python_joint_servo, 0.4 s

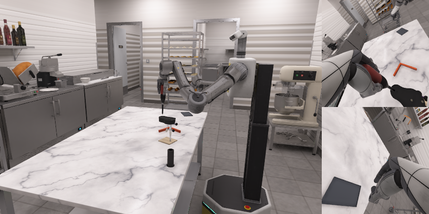R joints 1 61 -13 123 28 -71 25, 534 -490 944, 3 -32 -95, 99 13 -1, 3, tips 17 37 122, 18 65 124, 7 47 79, -11 44 72. L joints 37 53 -10 123 82 -89 -5, 578 250 1124, 3 -2 -100, -50 86 -3, 28, tips 15 -29 134, 25 -73 135, 7 -75 134, -11 -68 131. Torso joints 795. Base. Camera 136 1793 1424, 28 -93 -24, -96 -29 0
right.servo_j([0.011, 1.066, -0.223, 2.142, 0.482, -1.239, 0.433])
right.gripper.move(0.003)
right.move_thumb(0.017, 0.037, 0.122)
right.move_index(0.018, 0.065, 0.124)
right.move_middle(0.007, 0.047, 0.079)
right.move_ring(-0.011, 0.044, 0.072)
left.servo_j([0.644, 0.928, -0.177, 2.138, 1.440, -1.557, -0.080])
left.gripper.move(0.028)
left.move_thumb(0.015, -0.029, 0.134)
left.move_index(0.025, -0.073, 0.135)
left.move_middle(0.007, -0.075, 0.134)
left.move_ring(-0.011, -0.068, 0.131)
torso.move(0.795)
base.move(0.000, 0.000, 0.000)

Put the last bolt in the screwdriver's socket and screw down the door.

right.servo_j([-0.166, 1.202, 0.129, 2.162, 0.922, -1.181, 0.408])
right.move_index(0.018, 0.065, 0.123)
right.move_ring(-0.011, 0.044, 0.071)
left.servo_j([0.648, 0.929, -0.177, 2.138, 1.441, -1.559, -0.079])
left.gripper.move(0.014)
left.move_thumb(0.021, -0.072, 0.114)
left.move_index(0.022, -0.046, 0.125)
left.move_middle(0.006, -0.058, 0.128)
